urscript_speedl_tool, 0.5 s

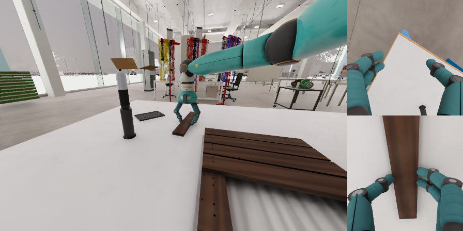R 63 215 518, 1 100 0, 92 -1 -38, 40, tips 0 -29 144, 12 29 146, -12 29 146. L -576 62 152, 0 100 0, -23 0 97, 79, tips 0 49 145, 12 -48 147, -12 -48 146. Base. Head -30 20. Camera 230, 0 34 94, 100 0 0

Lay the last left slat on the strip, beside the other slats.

speedl(in_tool([0.002, -0.001, -0.101, 0.00, 0.00, 0.00]), a=5) # right
rq_move(203) # right
set_thumb([0.000, 0.000, 0.000]) # right
set_index([0.000, 0.000, 0.000]) # right
set_middle([0.000, 0.000, 0.000]) # right
speedl(in_tool([0.000, 0.000, 0.000, 0.00, 0.00, 0.00]), a=5) # left
rq_move(93) # left
set_thumb([0.000, 0.000, 0.000]) # left
set_index([0.000, 0.000, 0.000]) # left
set_middle([0.000, 0.000, 0.000]) # left
set_base([0.000, 0.000, 0.000])
set_head([0.00, 0.00])
